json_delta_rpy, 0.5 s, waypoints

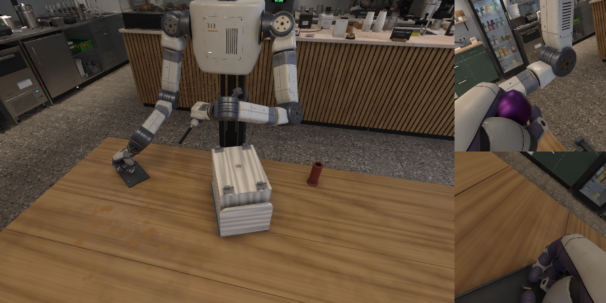R 468 -388 4, 9 -6 -99, 3 -100 6, 4, tips 17 33 107, 18 61 108, 7 43 74, -10 40 66, -21 39 59. L 330 -45 237, -44 -22 -87, 24 90 -35, 0, tips 37 -65 102, 20 -35 71, 5 -34 70, -9 -32 64, -22 -31 61. Base. Camera 1103 223 712, -77 -16 -62, -21 98 0

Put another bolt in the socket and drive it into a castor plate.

{"right": {"position": {"x": 0.1, "y": -0.1, "z": -9.5}, "rotation": {"roll": 0.0, "pitch": -0.1, "yaw": 0.5}, "thumb": {"thumb_x": -0.1, "thumb_y": 0.1, "thumb_z": 0.0}, "index": {"index_x": -0.1, "index_y": -0.1, "index_z": 0.0}, "middle": {"middle_x": 0.0, "middle_y": 0.1, "middle_z": 0.2}, "ring": {"ring_x": -0.1, "ring_y": -0.2, "ring_z": -0.6}, "little": {"little_x": 0.2, "little_y": 0.0, "little_z": 0.0}}, "left": {"position": {"x": 0.1, "y": 0.1, "z": 0.8}, "rotation": {"roll": 0.1, "pitch": -0.1, "yaw": 0.1}, "thumb": {"thumb_x": -2.4, "thumb_y": -4.5, "thumb_z": -1.9}, "index": {"index_x": 1.9, "index_y": -7.1, "index_z": -18.9}, "middle": {"middle_x": 1.4, "middle_y": -10.1, "middle_z": -14.0}, "ring": {"ring_x": -1.2, "ring_y": -9.9, "ring_z": -7.6}, "little": {"little_x": 0.9, "little_y": -9.0, "little_z": -12.0}}, "base": {"forward": 0.0, "left": 0.4, "turn_left": 0.0}}
